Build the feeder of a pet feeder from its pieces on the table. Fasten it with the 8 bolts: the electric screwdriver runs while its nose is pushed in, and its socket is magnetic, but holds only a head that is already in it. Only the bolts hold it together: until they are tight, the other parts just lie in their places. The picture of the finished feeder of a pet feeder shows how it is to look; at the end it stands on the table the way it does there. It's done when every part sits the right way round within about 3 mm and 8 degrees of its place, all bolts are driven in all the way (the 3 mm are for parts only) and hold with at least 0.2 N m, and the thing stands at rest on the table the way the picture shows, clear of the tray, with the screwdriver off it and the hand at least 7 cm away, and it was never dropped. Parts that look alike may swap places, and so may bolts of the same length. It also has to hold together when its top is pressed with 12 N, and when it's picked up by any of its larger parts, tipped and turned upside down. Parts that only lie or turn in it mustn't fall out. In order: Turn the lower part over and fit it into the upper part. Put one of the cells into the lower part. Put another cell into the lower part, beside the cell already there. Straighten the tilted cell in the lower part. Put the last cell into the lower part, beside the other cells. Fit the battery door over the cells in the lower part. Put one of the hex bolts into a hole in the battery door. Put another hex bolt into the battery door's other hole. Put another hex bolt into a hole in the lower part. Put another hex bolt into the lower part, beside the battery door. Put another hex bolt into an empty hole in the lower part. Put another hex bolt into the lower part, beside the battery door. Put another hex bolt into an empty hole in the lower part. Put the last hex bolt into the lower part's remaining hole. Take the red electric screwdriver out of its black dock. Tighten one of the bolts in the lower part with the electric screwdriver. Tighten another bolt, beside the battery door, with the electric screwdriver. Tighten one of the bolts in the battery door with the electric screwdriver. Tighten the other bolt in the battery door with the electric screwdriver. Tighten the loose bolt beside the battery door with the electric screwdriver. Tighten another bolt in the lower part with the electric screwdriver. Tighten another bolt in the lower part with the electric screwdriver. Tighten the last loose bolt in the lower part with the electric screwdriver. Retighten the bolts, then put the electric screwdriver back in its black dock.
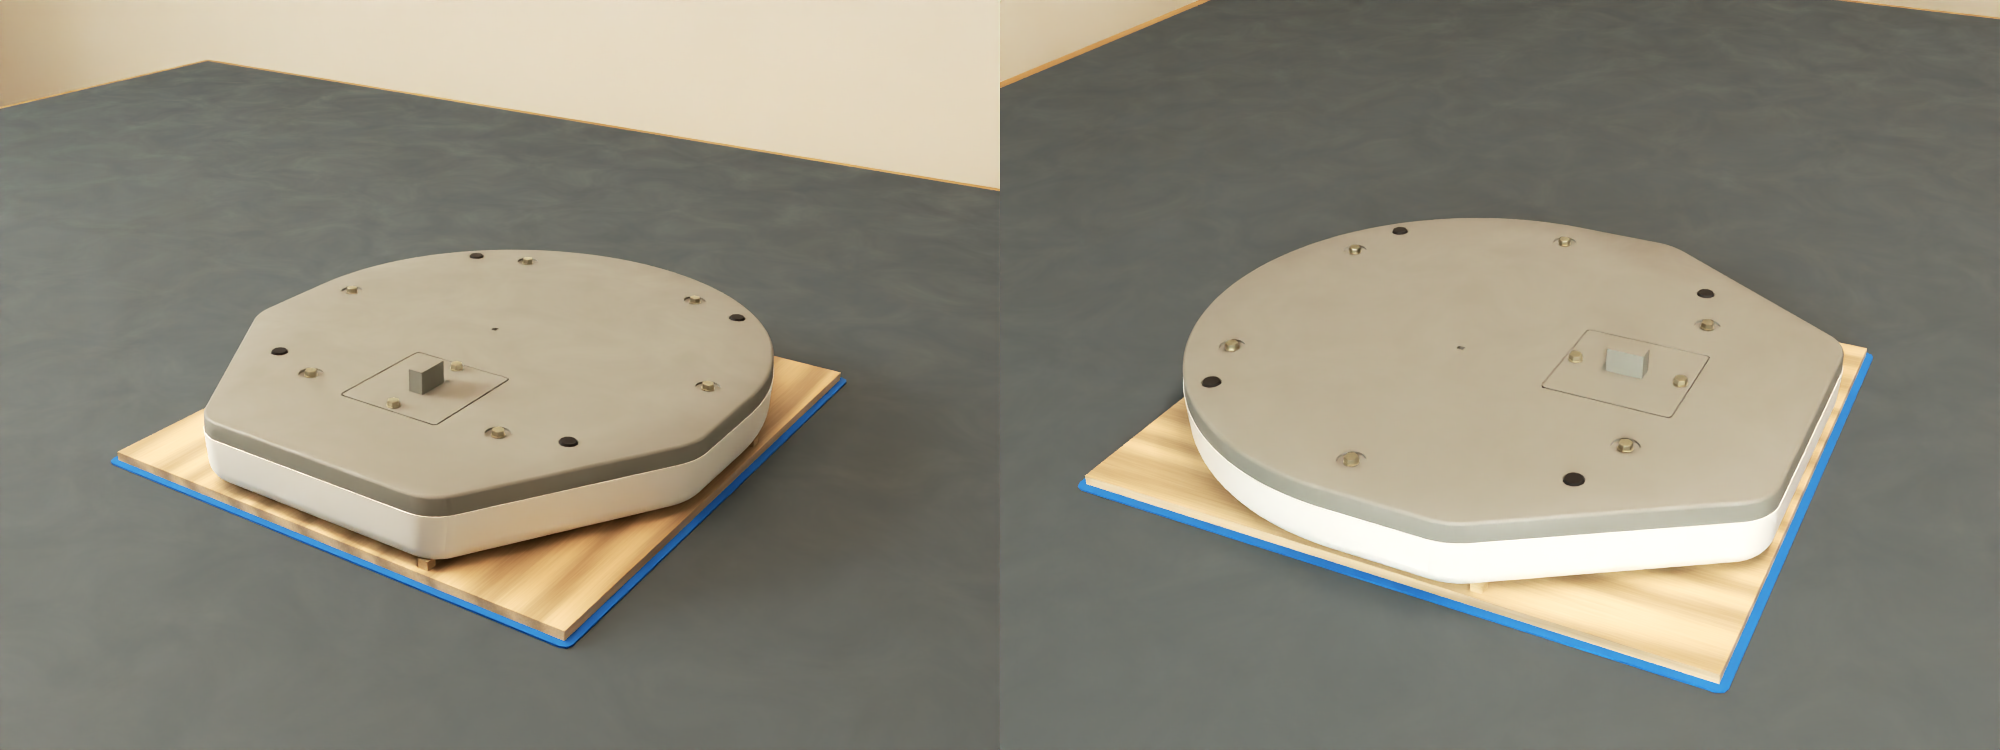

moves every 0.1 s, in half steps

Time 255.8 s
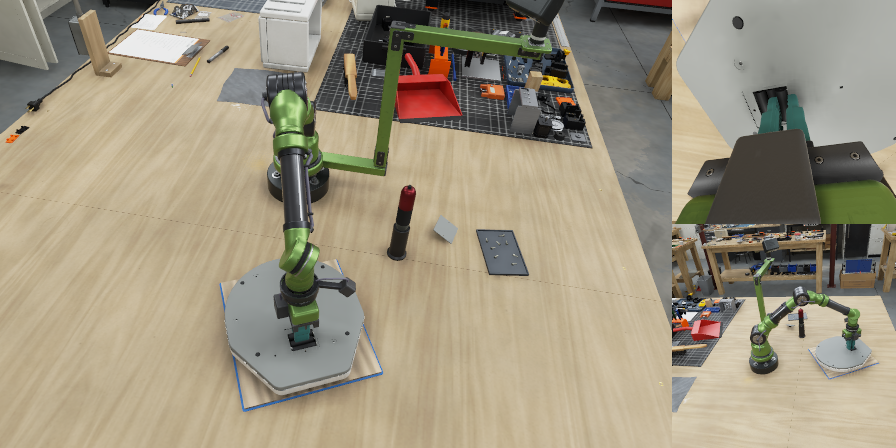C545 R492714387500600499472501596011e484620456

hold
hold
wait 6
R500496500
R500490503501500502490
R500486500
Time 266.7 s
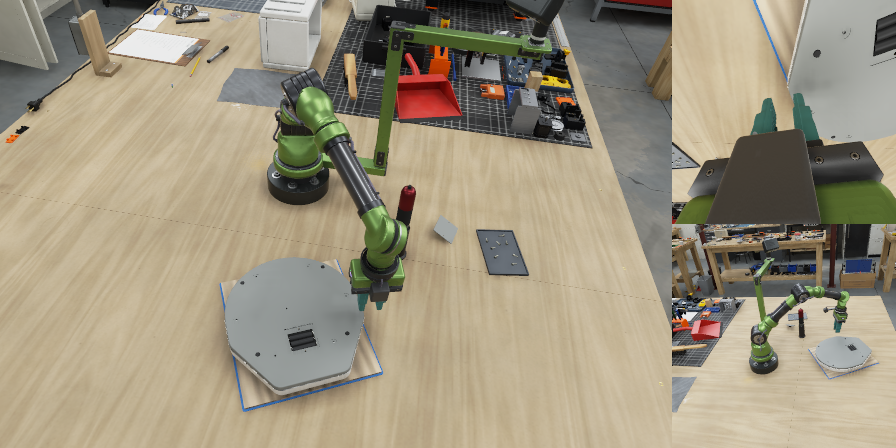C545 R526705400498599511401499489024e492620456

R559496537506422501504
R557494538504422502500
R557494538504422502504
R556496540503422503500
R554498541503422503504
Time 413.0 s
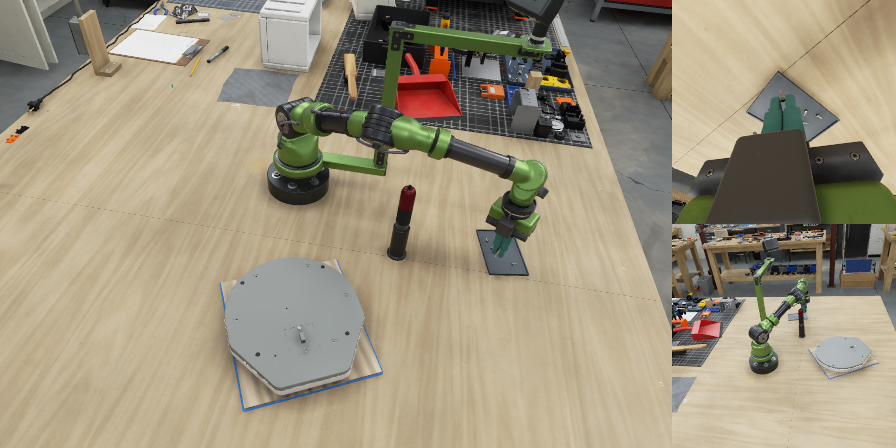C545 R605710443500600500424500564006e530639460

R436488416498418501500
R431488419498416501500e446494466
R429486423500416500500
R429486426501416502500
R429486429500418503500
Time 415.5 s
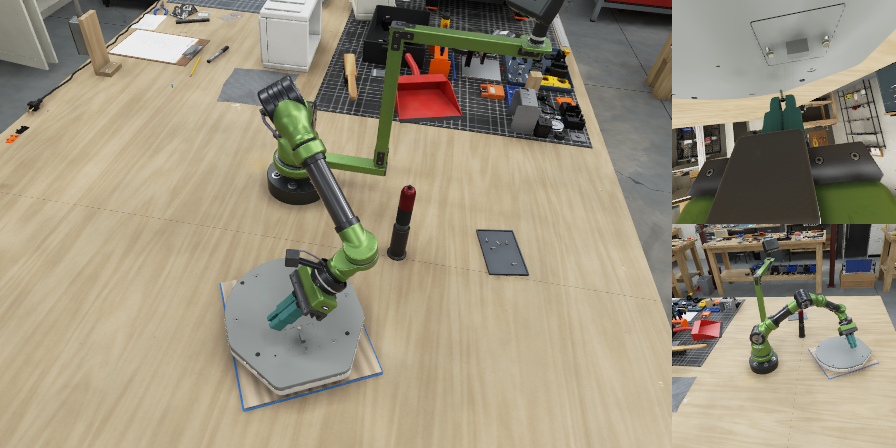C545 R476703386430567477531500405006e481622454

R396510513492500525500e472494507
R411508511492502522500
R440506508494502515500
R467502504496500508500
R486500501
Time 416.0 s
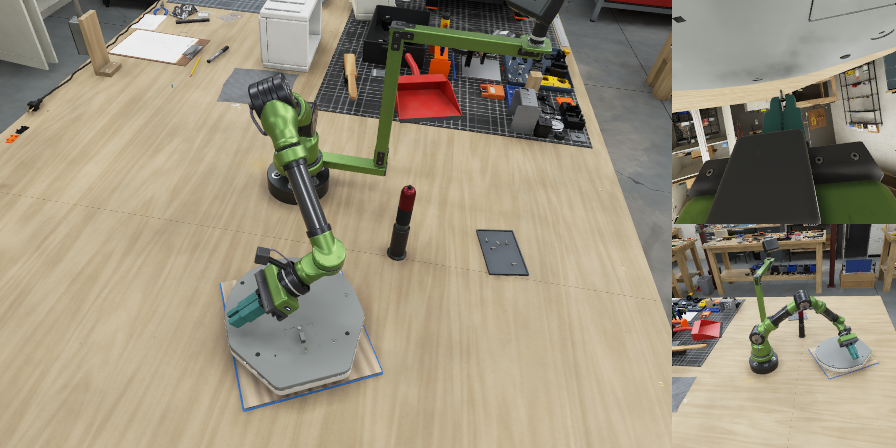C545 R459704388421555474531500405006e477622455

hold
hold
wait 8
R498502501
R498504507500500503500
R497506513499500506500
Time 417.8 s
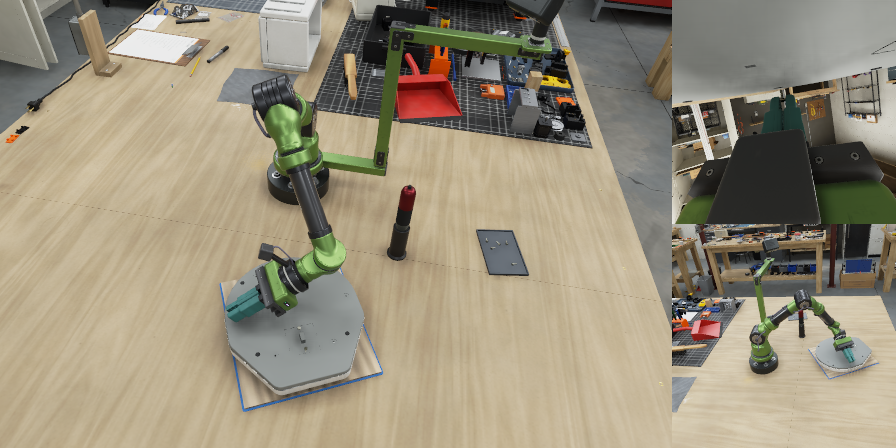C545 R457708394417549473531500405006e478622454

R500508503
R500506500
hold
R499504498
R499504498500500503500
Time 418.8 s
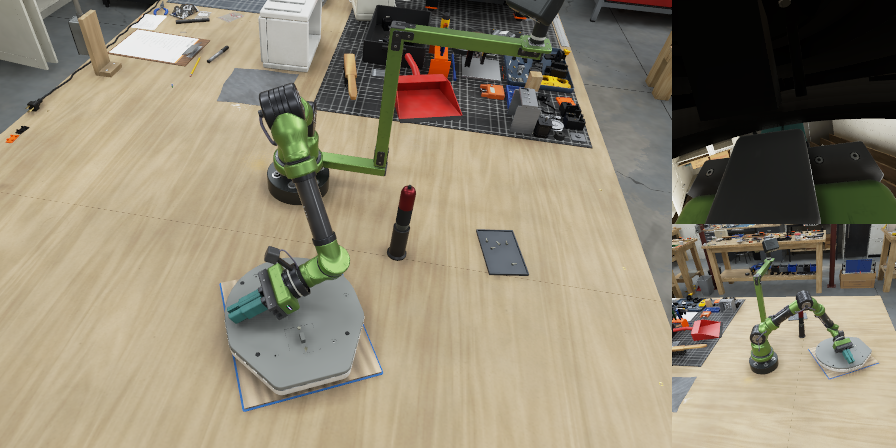C545 R457709394413542472531500405006e481625452

R503500500498500507500
R503500500499500506500
R500502500498500504500
hold
R500500500
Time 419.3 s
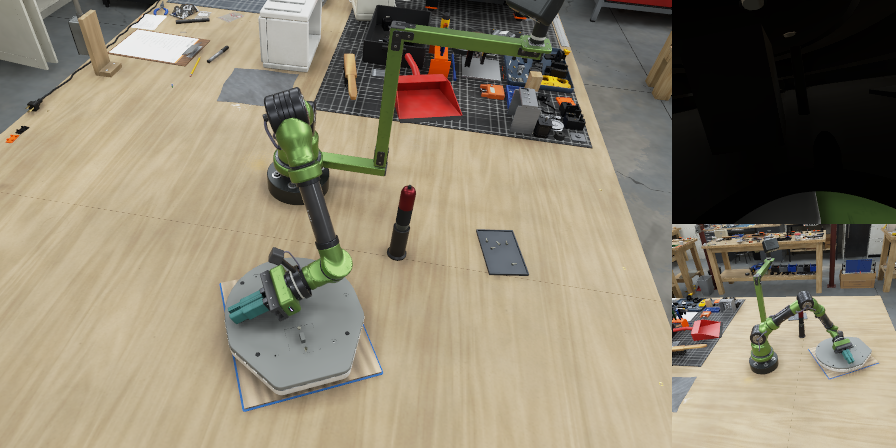C545 R457709394412538471531500405006e484626451

hold
hold
R500498500500500500515
R500500500500500500506
hold
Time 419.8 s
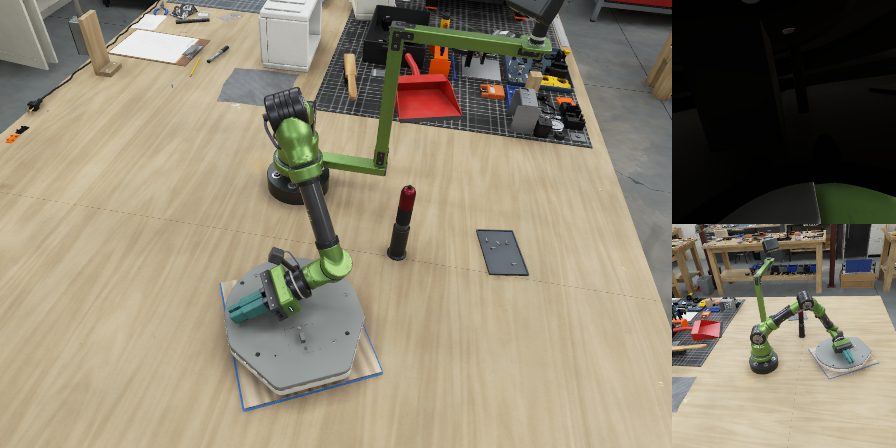C545 R457709394412538471531500405007e484626451

hold
hold
hold
hold
hold
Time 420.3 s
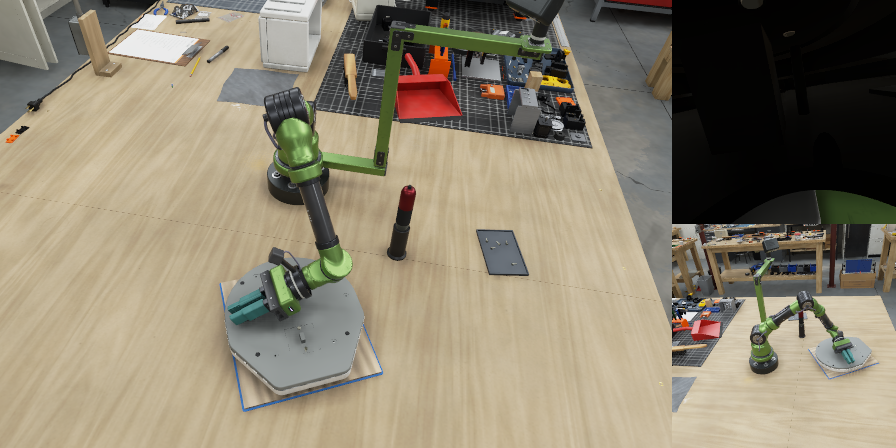C545 R457709394412538471531500405012e484626451

hold
hold
hold
hold
hold
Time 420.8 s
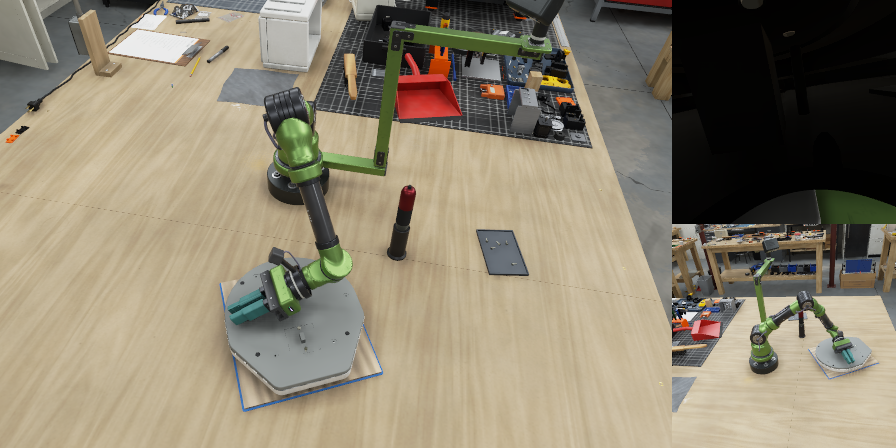C545 R457709394412538471531500405012e484626451

hold
hold
hold
hold
hold
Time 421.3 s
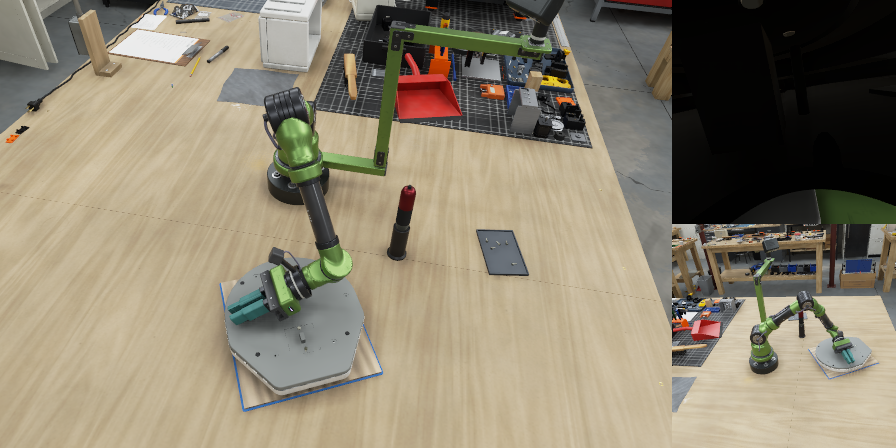C545 R457709394412538471531500405012e484626451

hold
hold
hold
hold
hold
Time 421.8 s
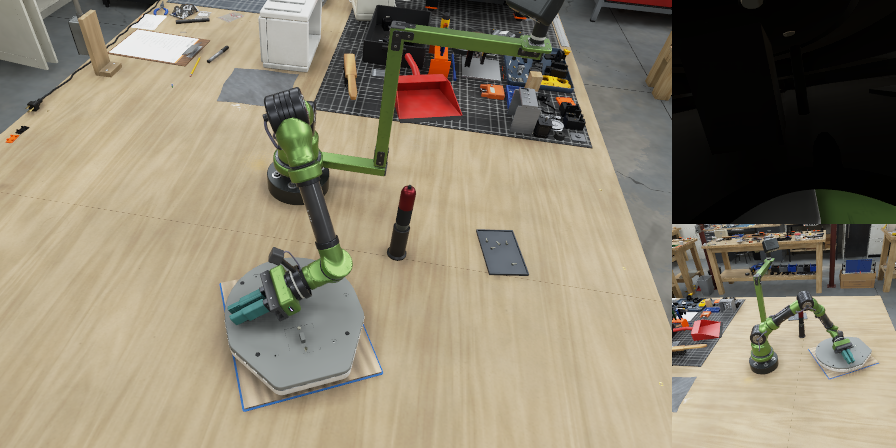C545 R457709394412538471531500405012e484626451

hold
hold
hold
hold
hold
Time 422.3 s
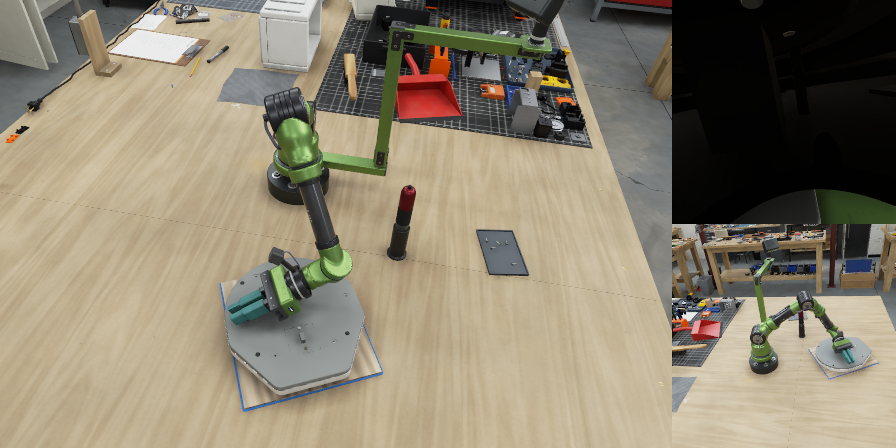C545 R457709394412538471531500405012e484626451

hold
hold
hold
hold
hold
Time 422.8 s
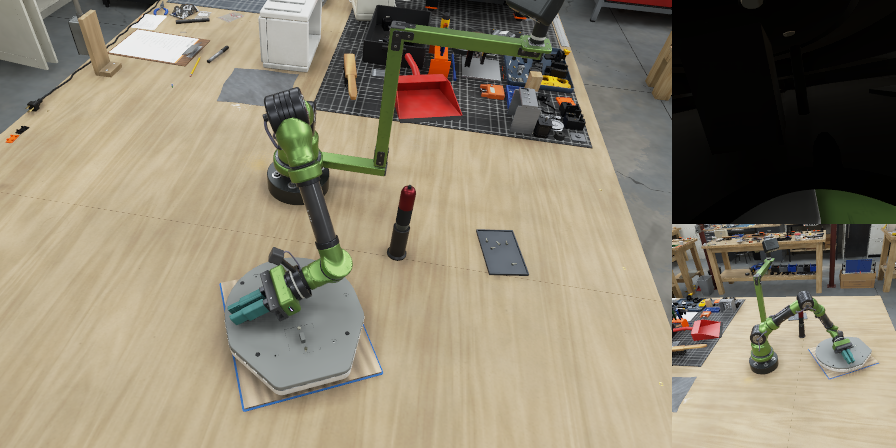C545 R457709394412538471531500405012e484626451

hold
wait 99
R500496500
R500492500
R505484503500498497500e490486510
R515474506503492495500
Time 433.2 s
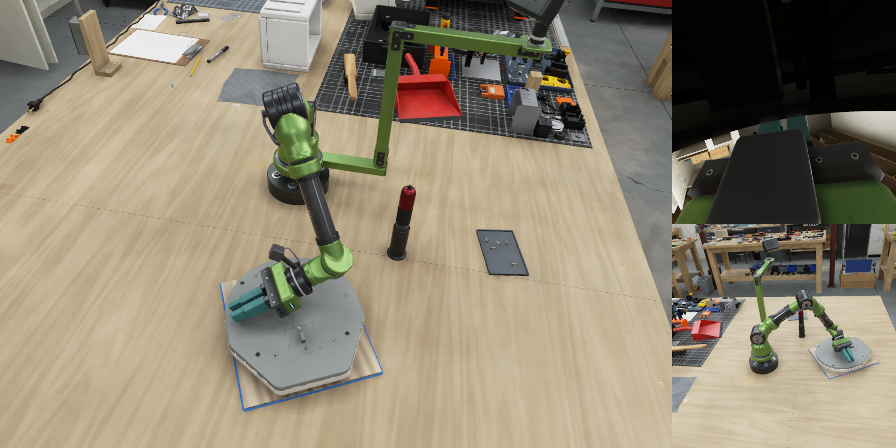C545 R458707395413539470532500405012e483624452

R533468512507484486504
R555468520511474475500
R577470527517466468500
R595476533524462463500
R604482539528462459500e469450569
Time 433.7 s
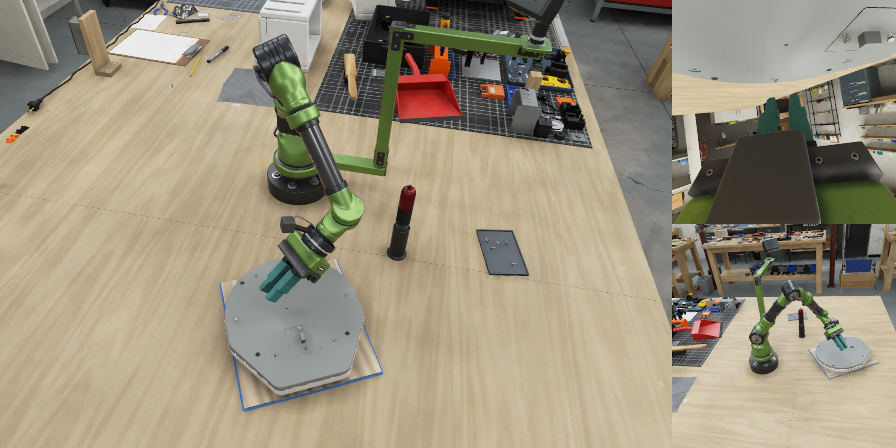C545 R478699401438565457558501418016e478609467

R606490545534464456500
R606496547541468456500
R609500548544474456500
R611504546545480458500e469514487
R611508544547484459505
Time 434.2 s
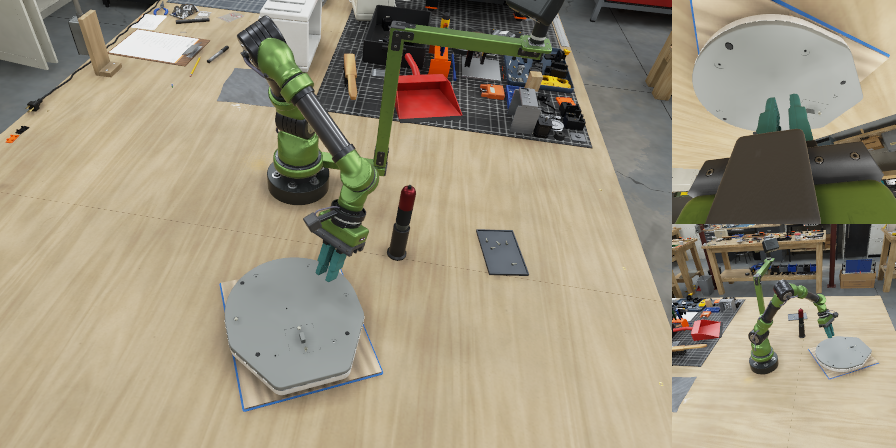C545 R507698414480595477576500436016e471605475

R611512538545490460503
R612516535543498464500
R611518531539502468500
R611520528534506472500e517562432
R610522526528510477500
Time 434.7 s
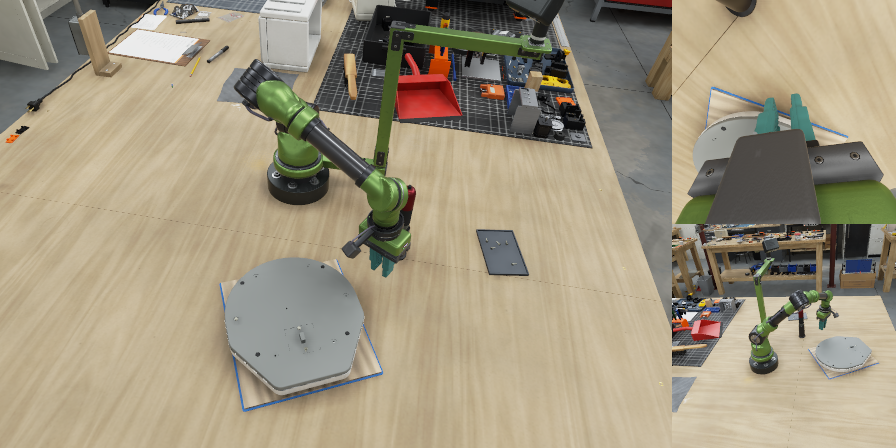C545 R537703422510599511576500435019e471618459

R608520525523514481500
R607518523516516484503
R604516523511518488500
R601518523506518492504
R601520523502520496500
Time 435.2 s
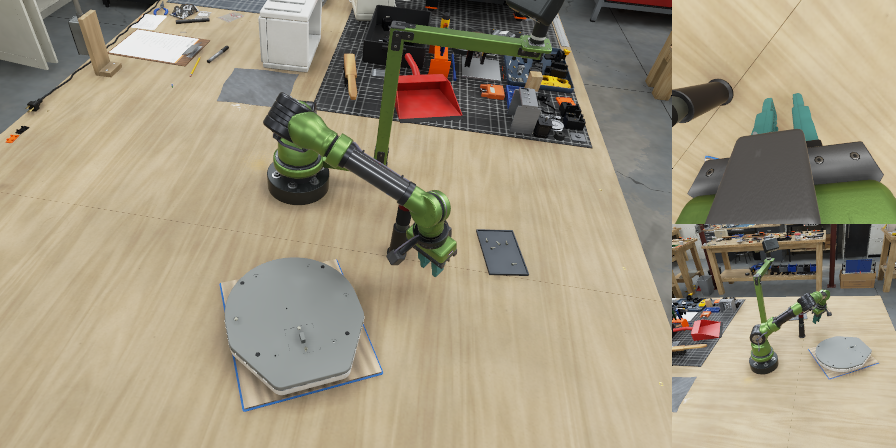C545 R566708428523595520566500424023e484628449

R603518524499520498500e570522491
R602516527495520504500
R600516527494520508500
R597516529490522510500
R593514532489522515505
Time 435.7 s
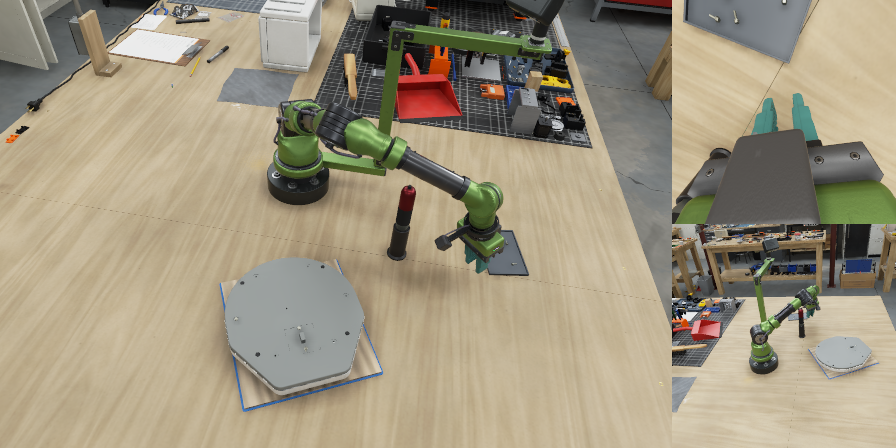C545 R593712435519598511550500413023e508633450

R590512537487520519500
R583512538488520520503
R577512537489518522500
R561518530491514518500
R538524521493508511500
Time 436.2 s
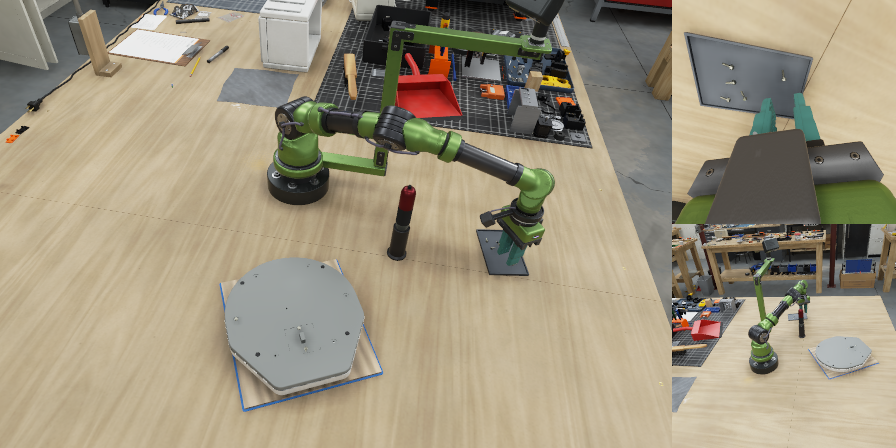C545 R613716444502600500535500406026e537642464

R518526509497504505500
R510518502
R504510499
R500504500500500500500
hold
hold
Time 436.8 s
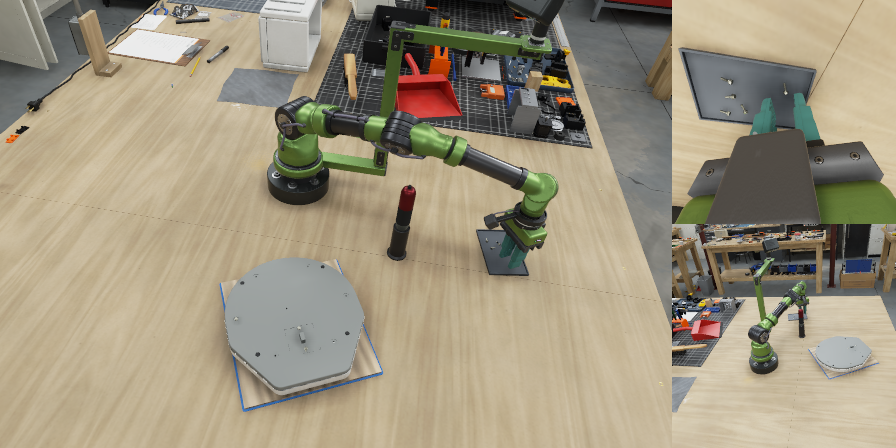C545 R614720445500600500534500406026e541646467

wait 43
R500500500500500500488
hold
hold
hold
hold
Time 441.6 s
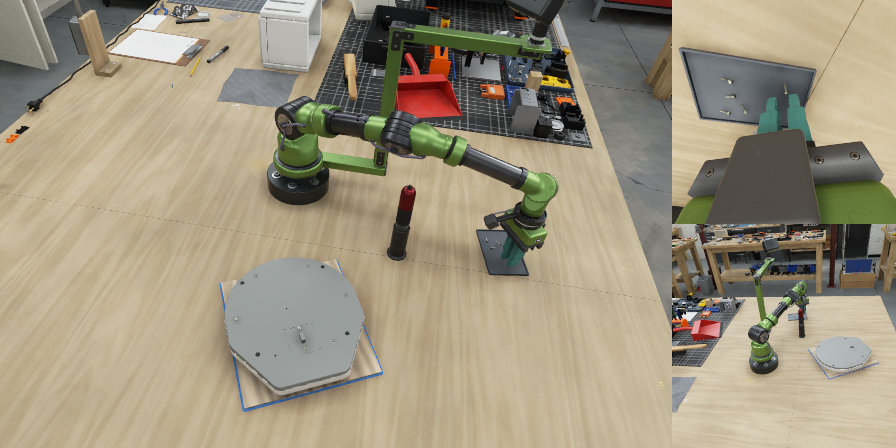C545 R614720445500600500534500406014e541646466

R502502499500502500500
hold
R500508497500504500500
R500512497500508500500
R500514497500508500500
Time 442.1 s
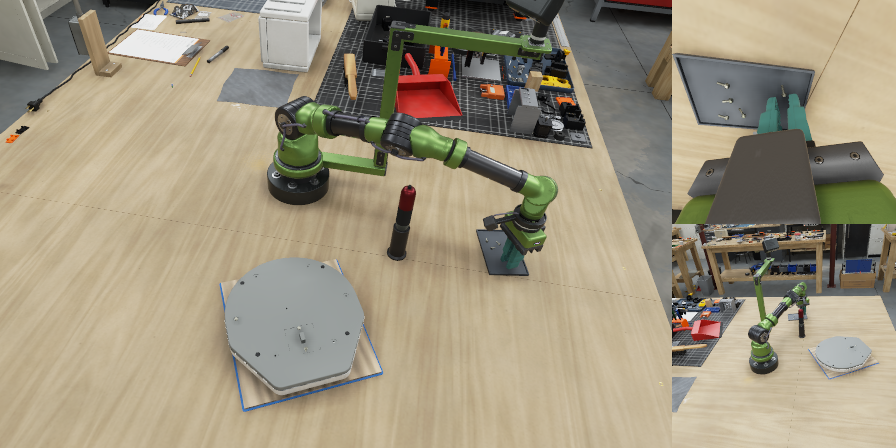C545 R615722444500600500530500405014e542647466

R502512499
R502510499
R502506499
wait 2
R500500500500500500486
hold
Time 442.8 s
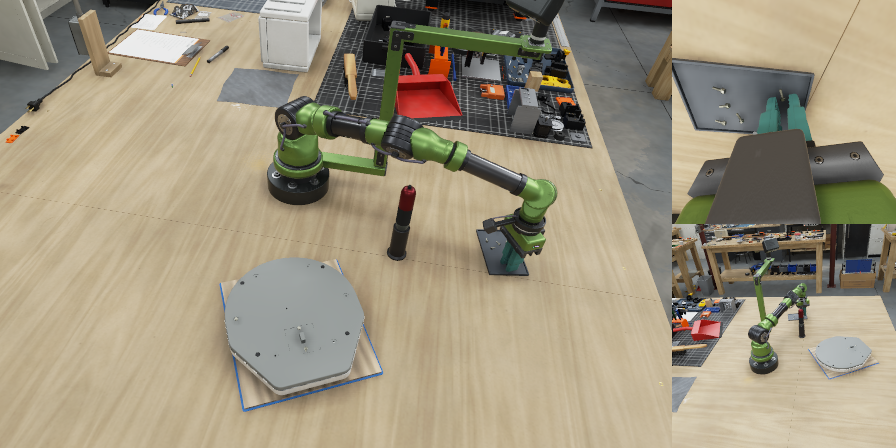C545 R615723444500600500529500404014e542649466

hold
hold
hold
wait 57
R500496500
R500492500
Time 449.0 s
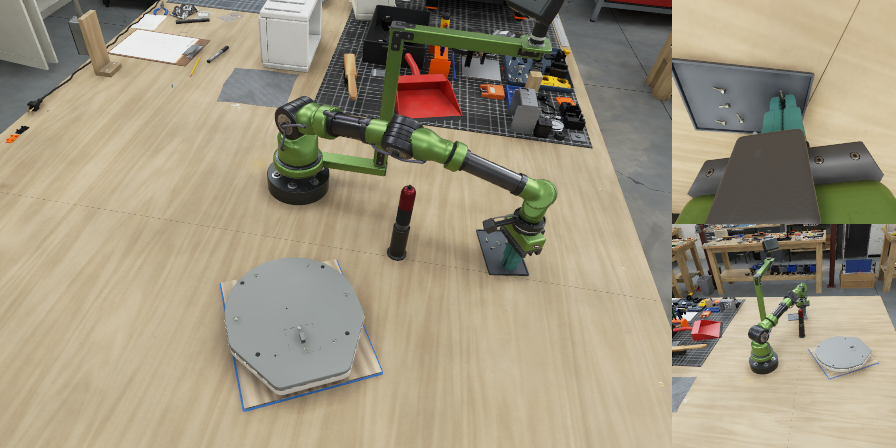C545 R615723444500600500529500404006e542649466

R497480497
R492466491500500503500
R478458474498498507500
R463458452496494511500
R450464433496492514500
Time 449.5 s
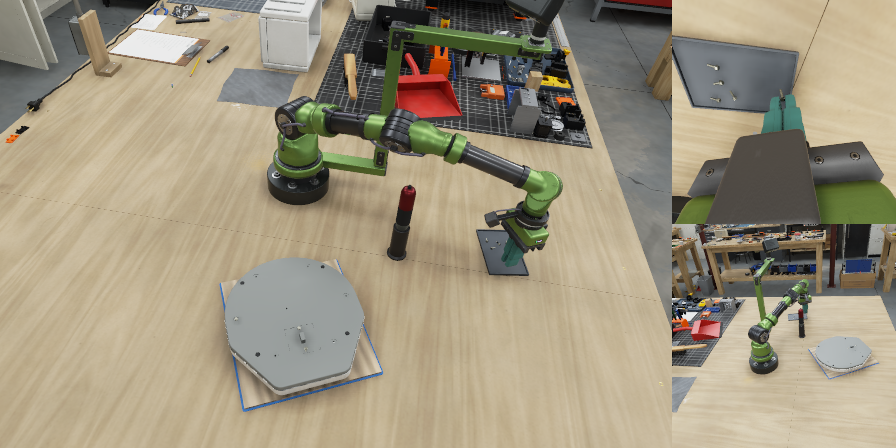C545 R610714438496600498531499405006e541645467

R438470419494490515500
R432472414492490519500
R430474415492490519500
R427478418492488519500
R423480416490488519500e479504478
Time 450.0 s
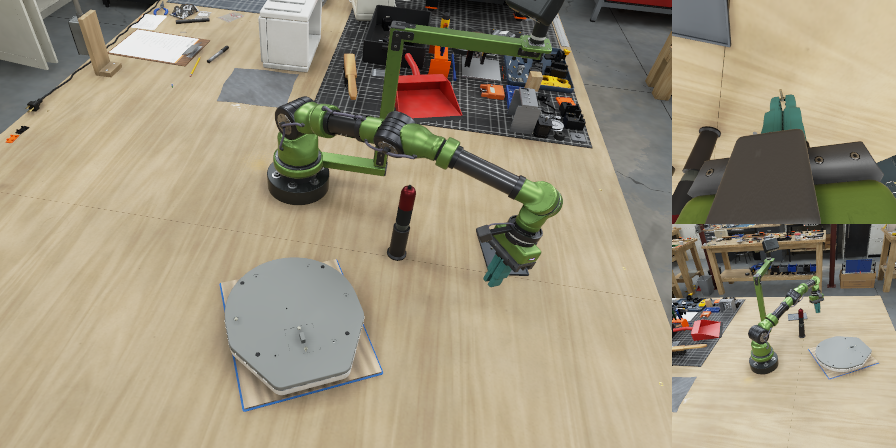C545 R592707416480598491541500409006e538646463

R420484421490490519500
R414488423490490519500
R411488426490488519500
R407488431490488519500
R407490437490490519500
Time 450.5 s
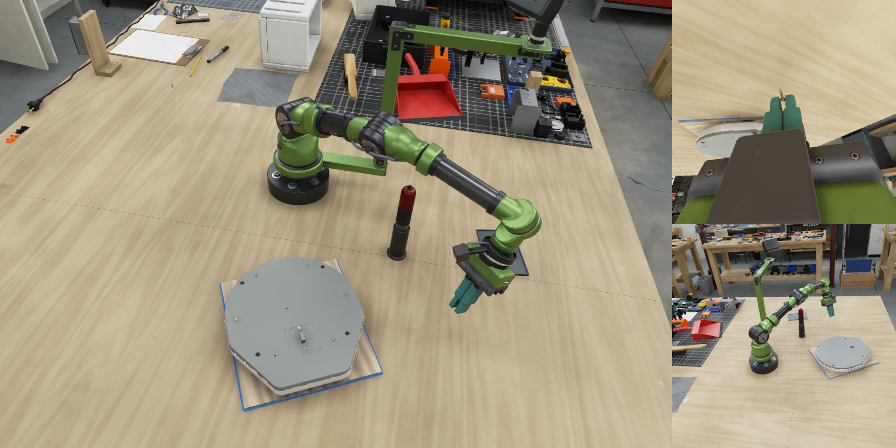C545 R568703396465592479550500414006e529641457

R408492438488490517500
R406494442490488516500
R401492449488488517500
R397492453488488517500e443462490
R394494455487490516500
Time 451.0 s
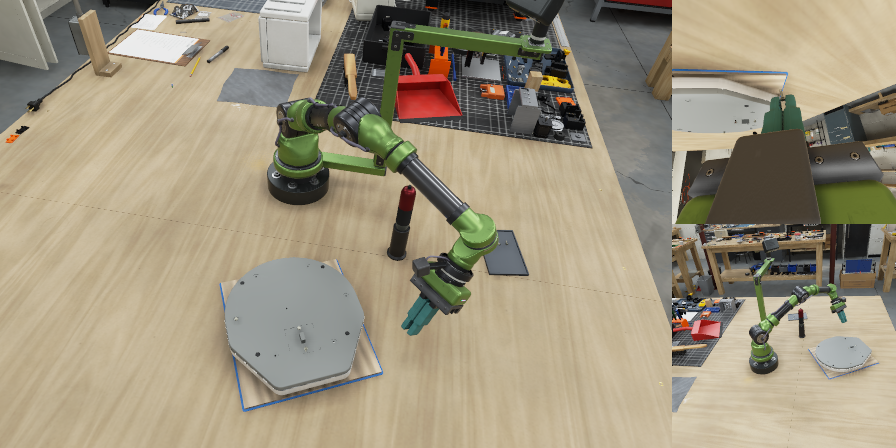C545 R541701381454582466560500420006e515632454

R392498457487490516500
R395500460487488516500
R396500464487488516500
R395500470486490517500
R392504475484490516500
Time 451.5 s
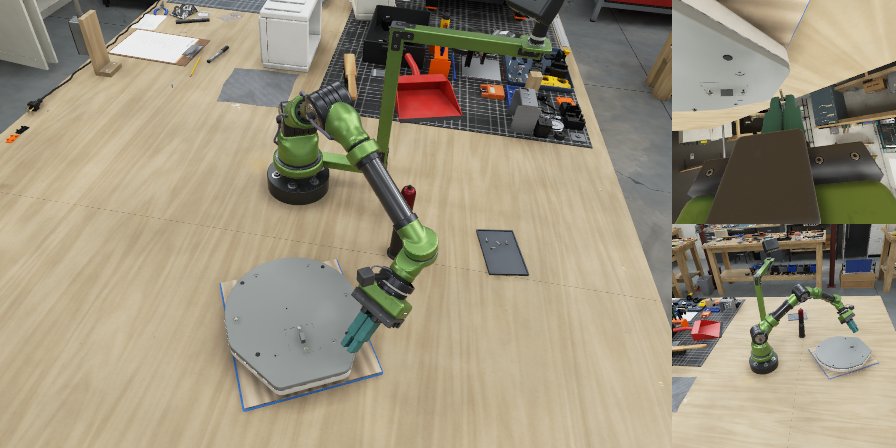C545 R512701371447569451568500426006e502624455

R390510479486488514500e451480504
R396512484487490513500
R409510490487490513500
R430510493490492510500
R456506497494496505500
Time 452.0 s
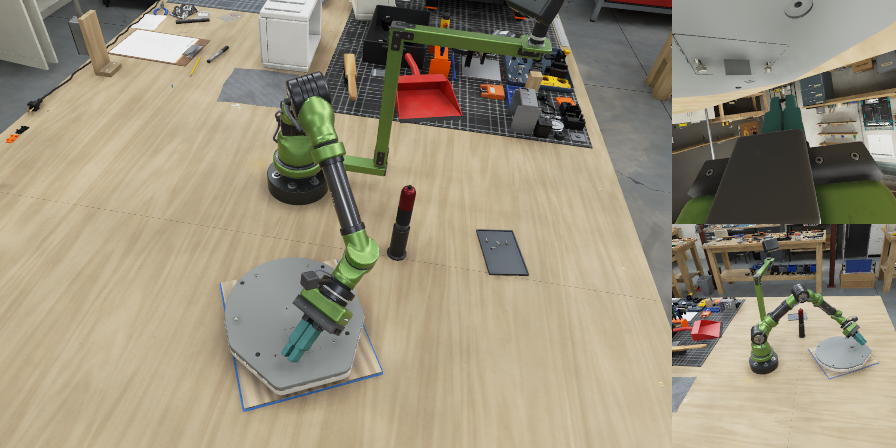C545 R486704368445557439574500433006e493620456

R479502499
R493500501498500501500
hold
hold
hold
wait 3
